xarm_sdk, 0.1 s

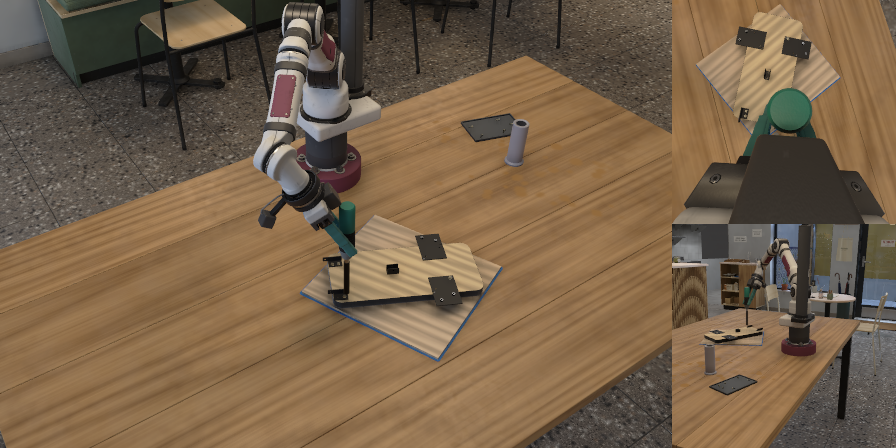R 396 -209 174, 18 47 -87, 94 -35 0, 30. Camera 1183 -754 1045, -63 42 -65, 55 83 0
arm.set_servo_cartesian([396.3, -209.4, 173.9, -179.9, -30.1, 69.4])
arm.set_gripper_position(316)

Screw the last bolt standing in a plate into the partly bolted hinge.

arm.set_servo_cartesian([410.4, -186.4, 186.9, -180.0, -30.1, 69.4])
arm.set_gripper_position(4)
